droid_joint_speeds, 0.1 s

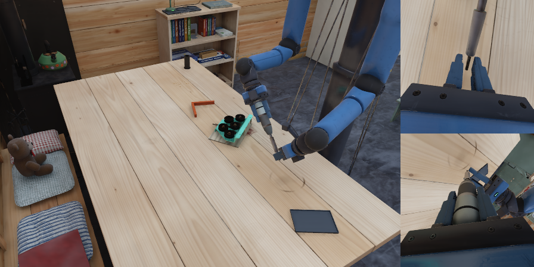R joints -14 -4 100 43 -85 -29, 399 20 219, 0 71 -71, -68 52 52, 36. L joints 12 -3 82 37 -88 74, 400 144 111, 1 -62 -79, -100 0 -1, 20. Torso joints 843. Base. Camera 1120 784 891, -39 -70 -60, -88 48 1

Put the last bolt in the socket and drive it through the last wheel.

[0.09, -0.03, 0.15, 0.01, -0.15, 0.01, 1.00, 0.13, -0.01, 0.20, -0.02, -0.23, 0.01, 0.79, 0.000, 0.000, 0.000, 0.00]
